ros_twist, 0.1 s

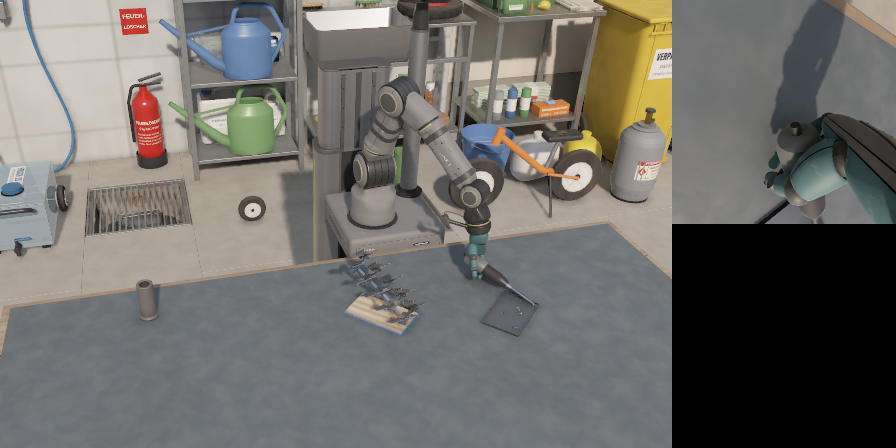R 415 164 795, 66 -27 -70, -50 54 -68, 2, tips 13 29 103, 18 44 104, 3 42 103. Base. Camera 1742 -602 1843, -82 24 -52, 27 96 1

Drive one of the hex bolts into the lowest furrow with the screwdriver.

twist: {linear: {x: 0.006, y: 0.008, z: 0.004}, angular: {x: 0.00, y: 0.00, z: 0.00}}
gripper: {position: 0.000}
thumb: {thumb_x: 0.000, thumb_y: 0.000, thumb_z: 0.000}
index: {index_x: 0.000, index_y: 0.000, index_z: 0.000}
middle: {middle_x: 0.000, middle_y: 0.000, middle_z: 0.000}
cmd_vel: {linear: {x: 0.000, y: 0.000}, angular: {z: 0.00}}
